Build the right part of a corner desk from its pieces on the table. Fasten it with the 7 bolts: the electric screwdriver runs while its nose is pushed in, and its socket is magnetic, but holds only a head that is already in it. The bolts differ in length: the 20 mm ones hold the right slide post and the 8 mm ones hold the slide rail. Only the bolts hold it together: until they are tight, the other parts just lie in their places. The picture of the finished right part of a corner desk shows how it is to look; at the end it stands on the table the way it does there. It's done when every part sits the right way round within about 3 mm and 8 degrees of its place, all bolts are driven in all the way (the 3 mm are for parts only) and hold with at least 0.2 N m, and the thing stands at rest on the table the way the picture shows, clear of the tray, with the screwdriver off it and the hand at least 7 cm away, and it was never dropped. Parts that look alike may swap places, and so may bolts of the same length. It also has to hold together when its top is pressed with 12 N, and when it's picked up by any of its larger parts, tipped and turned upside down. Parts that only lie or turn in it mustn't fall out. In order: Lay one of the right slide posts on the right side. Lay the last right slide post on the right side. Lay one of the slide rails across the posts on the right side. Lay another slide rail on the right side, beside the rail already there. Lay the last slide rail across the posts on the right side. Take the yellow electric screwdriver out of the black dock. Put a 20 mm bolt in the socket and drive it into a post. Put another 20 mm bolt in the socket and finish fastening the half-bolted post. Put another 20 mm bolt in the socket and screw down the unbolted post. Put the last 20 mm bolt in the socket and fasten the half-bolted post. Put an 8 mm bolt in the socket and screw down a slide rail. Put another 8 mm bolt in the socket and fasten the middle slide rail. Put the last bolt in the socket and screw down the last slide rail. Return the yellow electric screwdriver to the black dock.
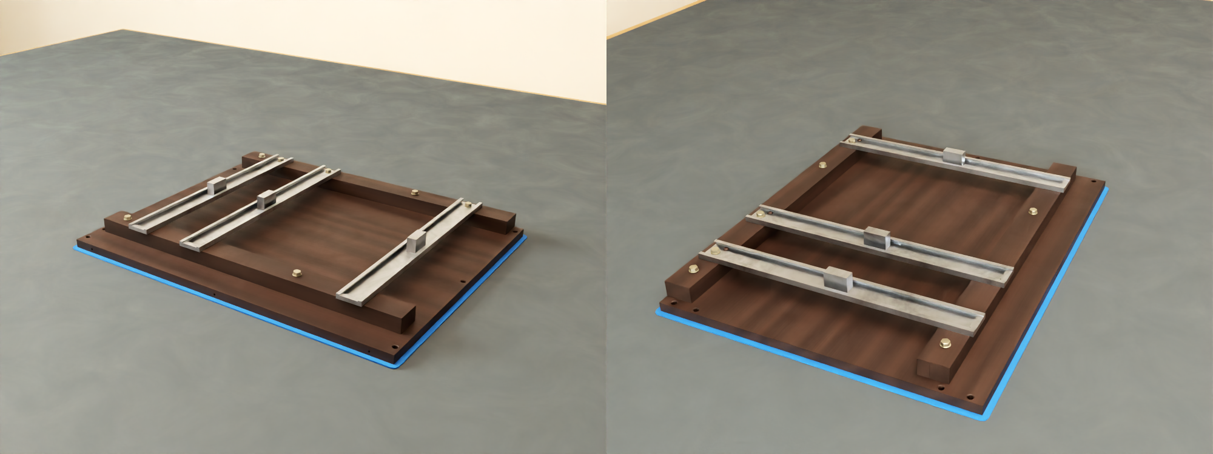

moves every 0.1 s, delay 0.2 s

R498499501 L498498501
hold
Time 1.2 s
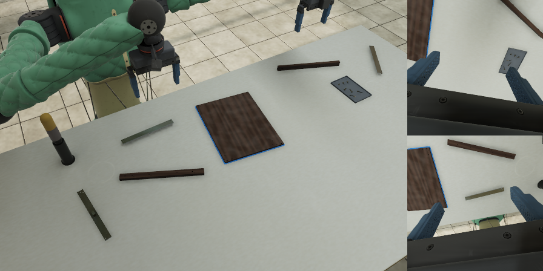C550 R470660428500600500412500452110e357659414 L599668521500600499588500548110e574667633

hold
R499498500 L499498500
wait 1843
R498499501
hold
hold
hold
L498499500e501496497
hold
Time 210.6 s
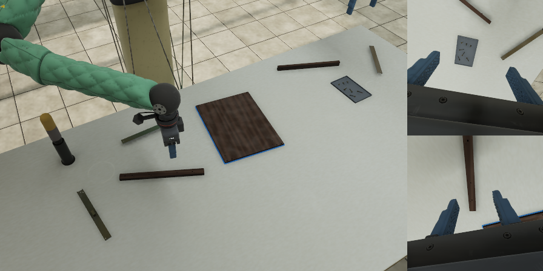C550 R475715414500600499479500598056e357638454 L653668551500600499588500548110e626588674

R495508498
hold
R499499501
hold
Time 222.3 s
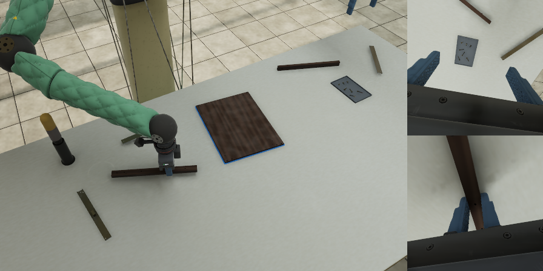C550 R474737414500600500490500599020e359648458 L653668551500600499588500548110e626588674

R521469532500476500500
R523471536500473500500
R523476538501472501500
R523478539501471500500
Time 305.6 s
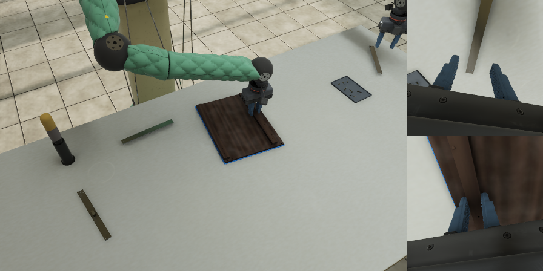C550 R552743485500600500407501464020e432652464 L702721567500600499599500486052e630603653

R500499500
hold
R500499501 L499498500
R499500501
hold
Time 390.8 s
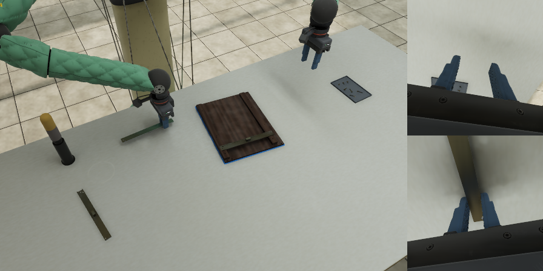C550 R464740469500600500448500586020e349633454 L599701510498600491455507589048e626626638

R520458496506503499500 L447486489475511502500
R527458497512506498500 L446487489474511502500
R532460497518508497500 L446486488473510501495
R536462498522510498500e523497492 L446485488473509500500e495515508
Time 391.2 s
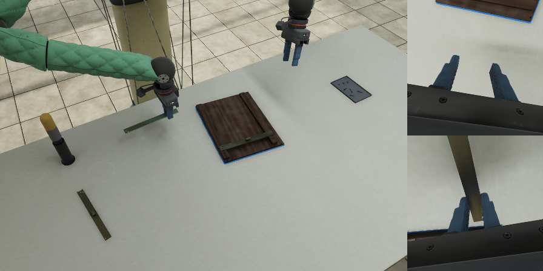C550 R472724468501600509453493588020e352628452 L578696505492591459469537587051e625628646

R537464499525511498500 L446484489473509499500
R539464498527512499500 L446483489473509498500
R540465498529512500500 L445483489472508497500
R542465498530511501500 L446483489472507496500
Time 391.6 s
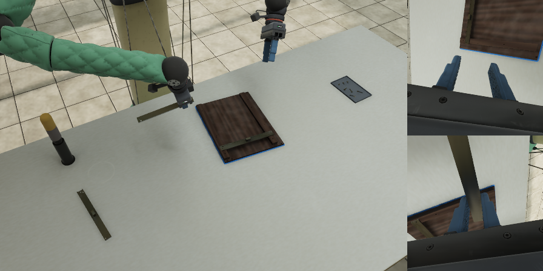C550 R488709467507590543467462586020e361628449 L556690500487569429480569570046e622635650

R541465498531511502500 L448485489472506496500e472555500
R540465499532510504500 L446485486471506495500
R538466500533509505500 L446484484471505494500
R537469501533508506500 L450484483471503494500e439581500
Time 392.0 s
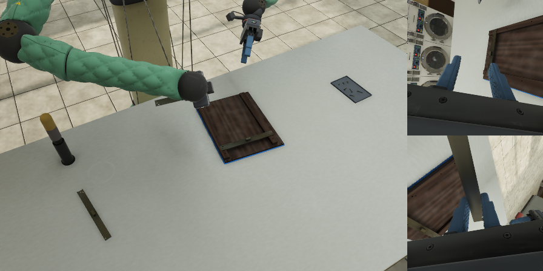C550 R506694466514563576482426565020e377634449 L534683494482537409491592539046e611658651

R535472500532506506500 L457486482474501495500
R532476501531504506500 L468491484481500497500
R527480503529503506500 L480494486489500498500e454542494
R519486504522502505500 L491496491495500499500
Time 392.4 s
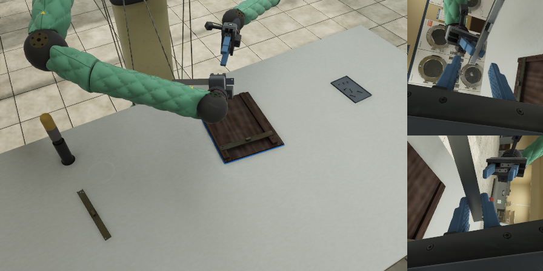C550 R522681466518523596494403524020e394644452 L517678487481504402499600505046e586688652

R511491506515501504500 L496498497
R504495504508500502500
hold
R499499501
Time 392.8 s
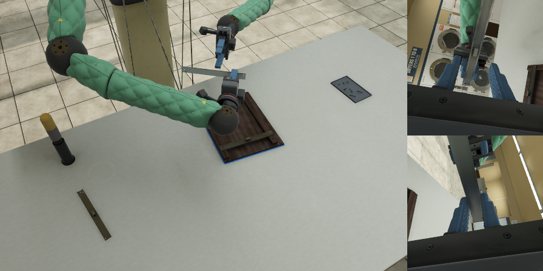C550 R528677467519501598501400501020e401650456 L515677485481500402500600500046e579693651

hold
hold
hold
hold
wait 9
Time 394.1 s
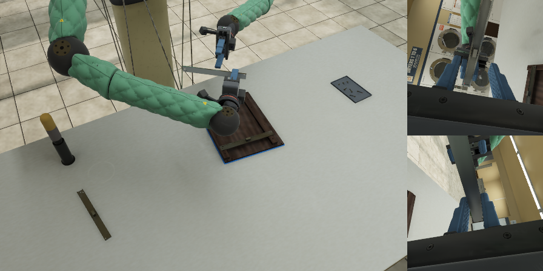C550 R529678467519501598501400501020e402650456 L515678485481500402500600500046e579693651

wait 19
L498499496499500500483
L497499489
L496499483499499500473
L495498479
L494499479
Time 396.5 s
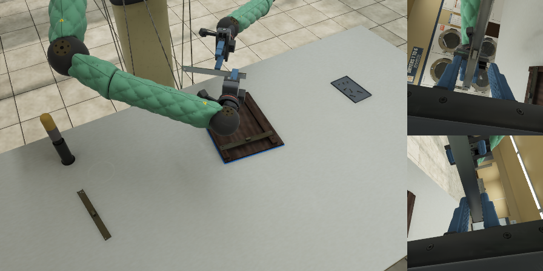C550 R529677467519501598501400501020e402650456 L514678480481499402500600499023e577695647

L494499481
L495499484
L497498489e503499482
L498498494
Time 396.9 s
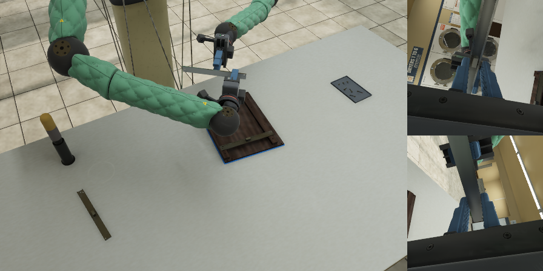C550 R529678467518501598501400500020e402650456 L513678471482499402500600499019e575697639

hold
hold
L499499501500500500481
hold
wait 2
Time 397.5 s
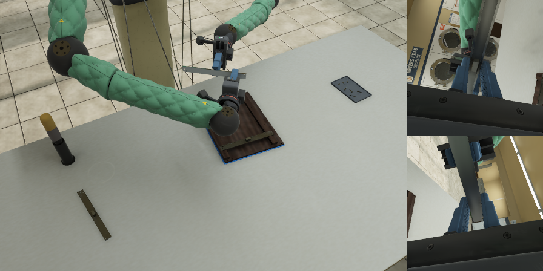C550 R528677467519501598501400501020e401650456 L512678470482499402499600499019e576697636

hold
hold
hold
hold
hold
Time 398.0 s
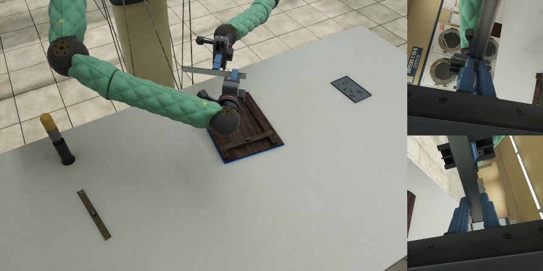C550 R528678467519501598501400501020e401650456 L512678470482499402500600499007e576697636

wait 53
R499498501500500500528
hold
hold
hold
hold
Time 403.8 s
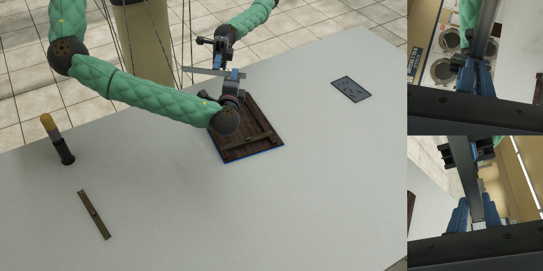C550 R529677467518501598501400501046e401650456 L512678470482499402500600499007e576697636

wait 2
R498499497
R497499492
R495499486
R494499480e513494498
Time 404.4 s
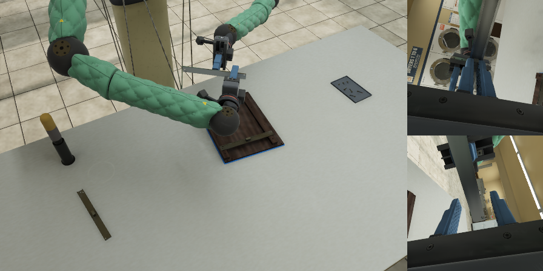C550 R528678466519501598501400501048e402650456 L512678470482499402500600499007e576697636

R493498477 L500500503503500500500
R491496477 L501502506508500501500
R484497474 L503508506515500502500
R475499469 L505514505522500503500e549455471
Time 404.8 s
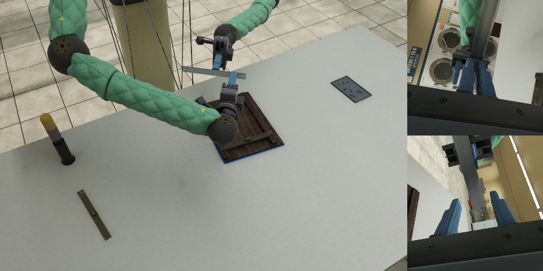C550 R526678457519500598501400500048e403647454 L512678470482502402499600502007e580694635

R466503465499500501500 L508520501527498503500
R461505464498500502503 L509523499531497503500e540454456
R459508466495500504500 L507524497531496503500
R458510467491500506500 L507522496531495503500e518468452
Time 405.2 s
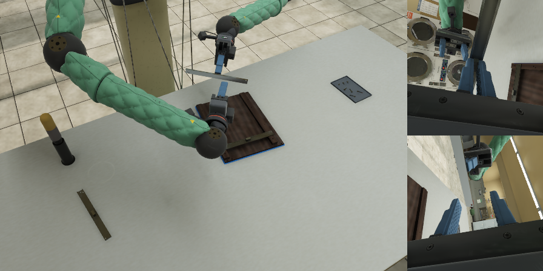C550 R515678443519502598502400501048e398644453 L516686471483533407493594535007e598677623

R458510469488500508496 L507523495531494502500
R457510470486501510500 L508524495531494501500
R456512472485502511500e485479492 L509525495531493501500
R458511474484502510500 L509522494531491500500
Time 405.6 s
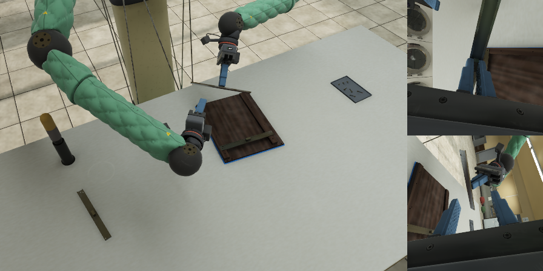C550 R500683430519514597510401512051e391639450 L519695469487566426486573567007e602668610

R457513473483502511500 L510522493531490499500e486492448
R457514472483503512500 L509523494530490498500
R457515472482504512500 L509522494528491497500
R456516473481504512500 L508520495525491496500
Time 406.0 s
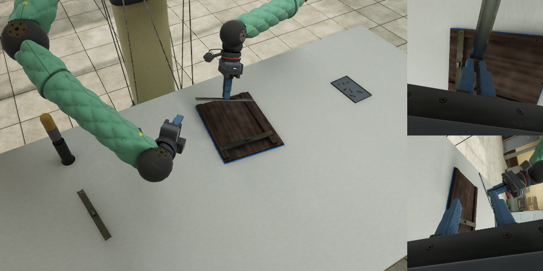C550 R479690416517542589528411536047e376628447 L523708466494594467474531592007e598663586

R456516474481505512500 L506517496518493496500
R455515473480506512503 L505514498510496498500
R454515472479507511500e480485501 L503509501504499499500e493500489
R455515472479508511500 L501503502
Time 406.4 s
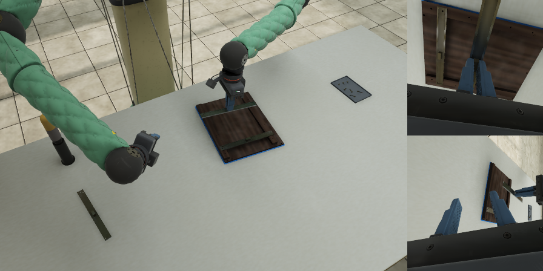C550 R463696405514564576543427553047e366622447 L526716464499600496465503594007e592663575

R455516472479508510496 L500499501
R454518472478509510500
R454518473477510509500
R454518474477510509500
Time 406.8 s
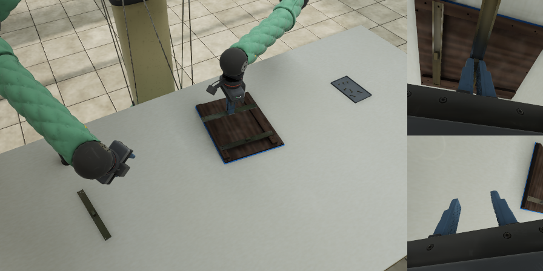C550 R441705391509587548561457567050e348614450 L527718464500600500464500593007e591663573

R455519475477510508500
R461518478477510507500e483497507
R470517484482508505500
R483514490489505503500
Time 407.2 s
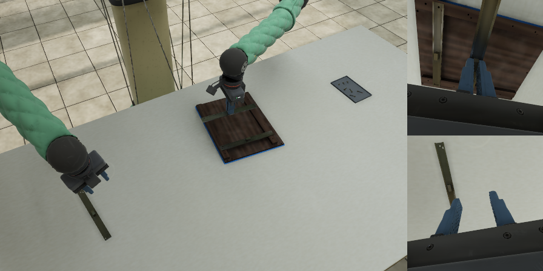C550 R424713380503598520573484566046e337612453 L526718463500600500464500593007e591663573

R491509495494503501500
R498503500
hold
hold
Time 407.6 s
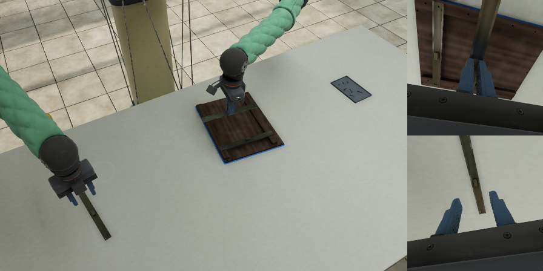C550 R414720374500600500579500561046e332611456 L527719463500600500464500593007e591663573

hold
hold
hold
hold
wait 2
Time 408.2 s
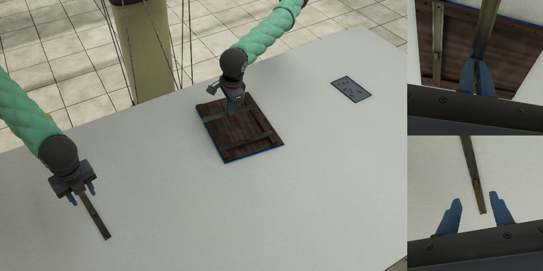C550 R414720374500600500579500561046e331611456 L526718464500600500464500593007e591663573

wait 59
L501499501
L508505499
L516512497
L523520493500499500500
L526525491
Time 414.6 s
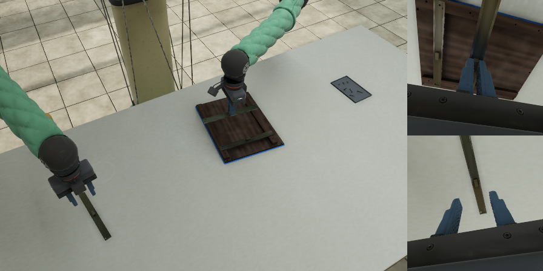C550 R414720374500600500579500561046e332611456 L530721463500600500464500593007e591663574

R500498501 L519526493
L508524497e492506495
L502519501
L501513503
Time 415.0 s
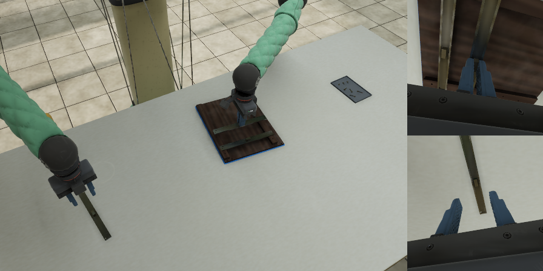C550 R414720374500600500579500561046e331611456 L537733459500600500464500593007e590665575

L500508503
L500504502
L500502502
L501500502
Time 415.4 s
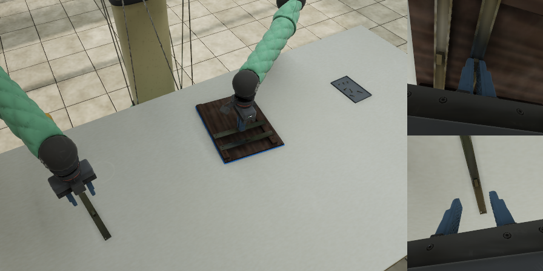C550 R414720374500600500579500561046e331611456 L537737460500600500464500593007e589667575

L500500502
hold
L499500502
L499500501
hold
L501501500
L501501501
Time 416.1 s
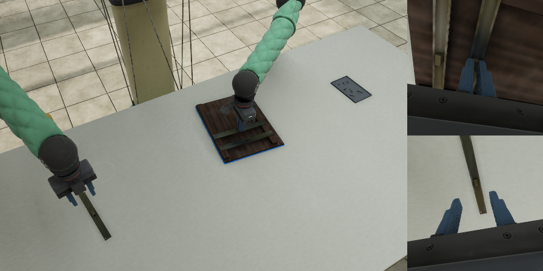C550 R414720374500600500579500561046e332611456 L537738460500600500464500593007e589667575

L501501502
L501502503
L500502503
L500503503
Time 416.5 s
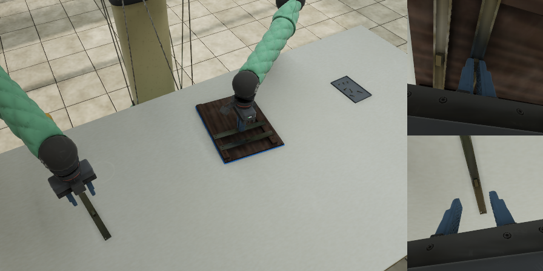C550 R414720374500600500579500561046e332611456 L537738460500600500464500593007e589667575

hold
L500503502
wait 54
L500501502
L501500502
L501499503
hold
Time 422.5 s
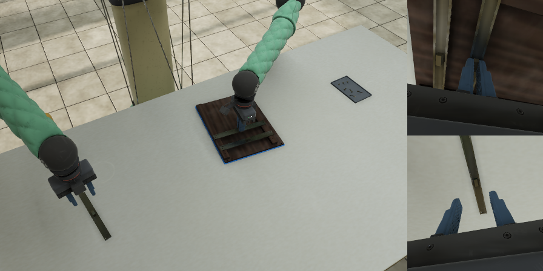C550 R414720374500600500579500561046e332611455 L537738460500600500464500593007e589667575

L501500502
L501500502
hold
L501501503
L500501503
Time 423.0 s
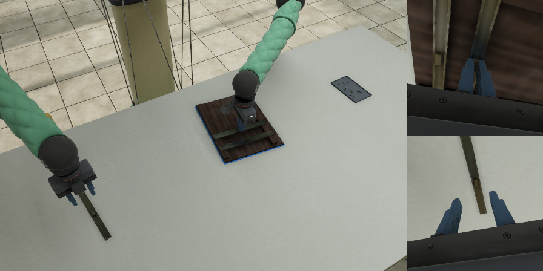C550 R414720374500600500579500561046e331611456 L538738460500600500464500593007e589667576

hold
L498500501
L499499500
hold
L500500500
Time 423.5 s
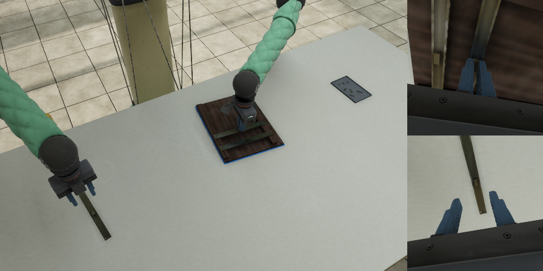C550 R415720374500600500579500561046e332611456 L538738460500600500464500593007e589667576

L501500501
hold
L500500502
hold
hold
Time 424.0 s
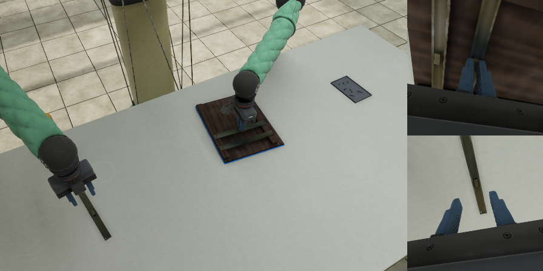C550 R414720374500600500579500561046e332611456 L538738460500600500464500593007e589668576

L500501501
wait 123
L500501502500500500515
hold
hold
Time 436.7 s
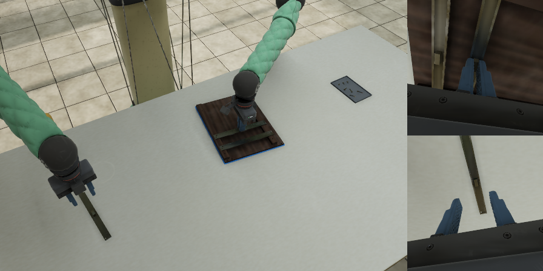C550 R414720374500600500579500561046e332611456 L538738460500600500464500593007e589668576

hold
L500498501
L500497501
L500494501
L500491501e499496492
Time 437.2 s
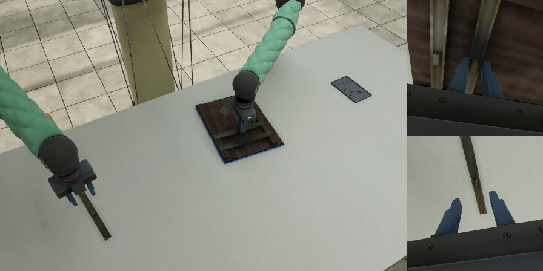C550 R414720374500600500579500561046e331611456 L538739461500600500464500593022e589668576

L501488501
L504483502
L510479505
L522474511500502500500
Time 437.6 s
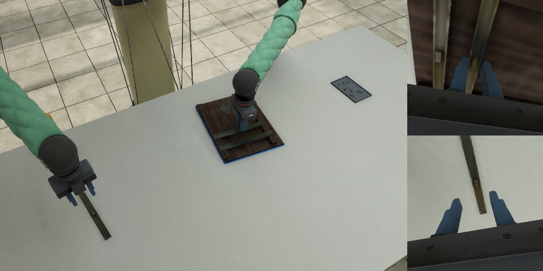C550 R414720374500600500579500561046e331611456 L538736460501600500464500593022e590666576

L534473516500504500503e520483513
L541477519500506501500
L544483521500507501496
L546487522500507500500e520485521
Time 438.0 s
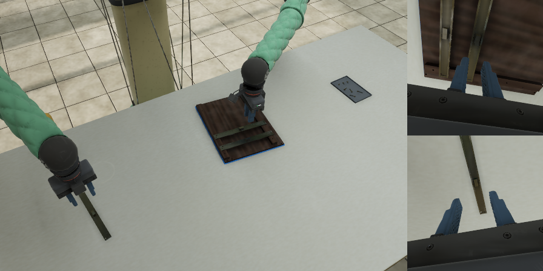C550 R414720374500600500579500561046e331611456 L549725465501600500467500595022e600659584

L547488521500507500491
L548490520500508500500
L548492520500508500500e516485520
L548494521500508500500
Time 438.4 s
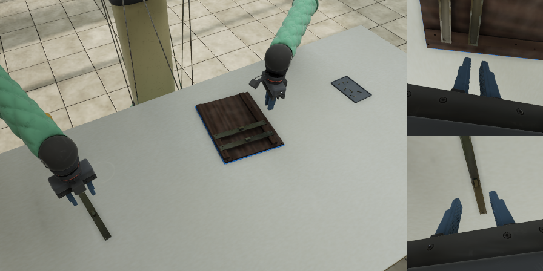C550 R414720374500600500579500561046e331611456 L568720474500600500478500598016e609652596

L548495522500508500497
L549496522500508500507
L547497521500507500500e510487516
L547499520500507500500
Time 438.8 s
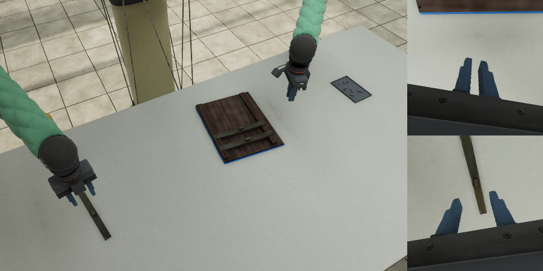C550 R414720374500600500579500561046e331611456 L589717483500600500490500600013e616646608

L549500521500508500500
L547502521500508500500
L547501521500508500497
L547501522500508500500e505490511
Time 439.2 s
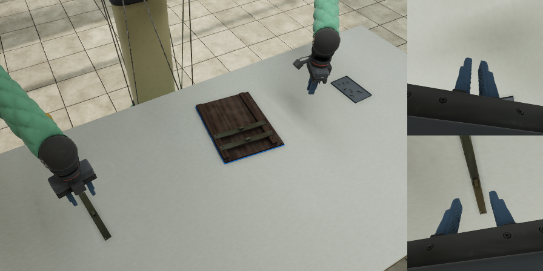C550 R414720374500600500579500561046e331611456 L609718491500600500502500600013e620640618

L548502522500508500500
L547502522500508500500
L548505523500508500500
L548504522500508499500
